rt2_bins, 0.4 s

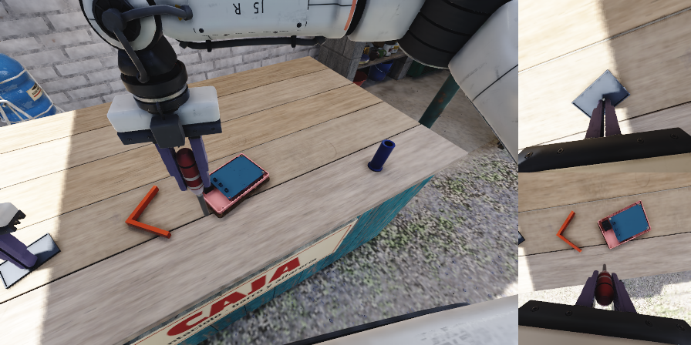R 414 51 245, 1 0 -100, -1 -100 0, 30. L 435 501 17, -18 -2 -98, 10 -100 0, 4. Base. Camera 146 -15 557, 64 -13 -76, -20 -98 0

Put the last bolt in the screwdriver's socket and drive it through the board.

0 128 128 128 128 128 128 254 131 128 127 131 96 128 241 128 128 128
